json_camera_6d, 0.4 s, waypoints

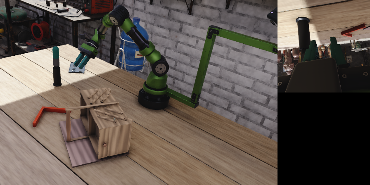R -332 -152 1399, -52 83 -20, 80 38 -47, 29. Camera 708, 12 -87 -49
{"arm": {"position": [-0.332, -0.152, 1.399], "rotation": [0.315, 0.400, 0.861, 0.795, 0.384, -0.470], "gripper": 0.029}}

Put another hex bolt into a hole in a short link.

{"arm": {"position": [-0.347, -0.171, 1.508], "rotation": [0.416, 0.617, 0.668, 0.478, 0.477, -0.738], "gripper": 0.029}}
